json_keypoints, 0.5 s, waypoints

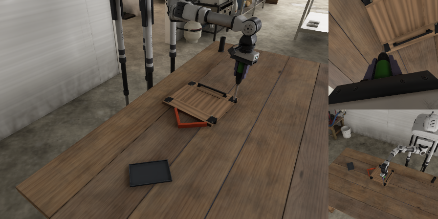R 801 -347 173, 0 1 -100, -97 26 1, 32. Base. Camera 1024 -1329 672, -44 67 -60, 83 56 0
{"arm": {"points": [801.6, -347.9, 292.6, 826.3, -353.8, 172.5, 775.8, -340.3, 172.8]}, "base": [0.0, 0.0, 0.000]}

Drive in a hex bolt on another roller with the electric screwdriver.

{"arm": {"points": [802.2, -348.2, 285.4, 811.6, -350.2, 165.4, 792.1, -345.0, 165.5]}, "base": [0.0, 0.1, 0.000]}
